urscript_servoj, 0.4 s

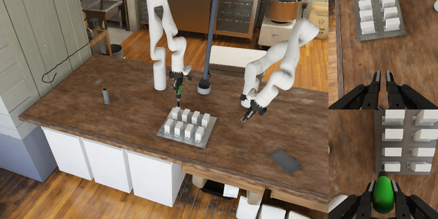R joints 25 14 -19 113 4 53 43, 321 -96 202, 0 2 -100, 100 -2 0, 34. L joints -52 38 -54 97 6 64 100, 459 342 201, -7 -41 -91, -99 17 0, 11. Camera 1689 368 1190, -72 -30 -62, -36 93 -3
servoj([0.4303, 0.2442, -0.3392, 1.9711, 0.0767, 0.9249, 0.7449]) # right
rq_move(153) # right
servoj([-0.9093, 0.6570, -0.9431, 1.7014, 0.1097, 1.1240, 1.7422]) # left
rq_move(222) # left

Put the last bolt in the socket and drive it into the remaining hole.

servoj([0.4471, 0.2470, -0.3386, 1.9672, 0.0912, 0.9280, 0.7210]) # right
rq_move(182) # right
